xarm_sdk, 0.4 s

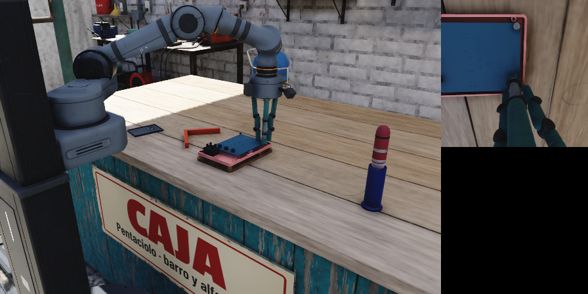R 544 -228 806, -3 0 -100, 74 67 -2, 26. Base. Camera -362 -892 1242, 67 63 -38, 68 -73 -2
arm.set_servo_cartesian([544.3, -227.7, 806.3, -178.6, -1.0, 131.9])
arm.set_gripper_position(172)
base.move(0.0, 0.0, 0.0)

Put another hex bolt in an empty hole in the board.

arm.set_servo_cartesian([544.1, -227.1, 804.7, -178.5, -1.1, 132.3])
arm.set_gripper_position(119)
base.move(0.0, 0.1, 0.0)
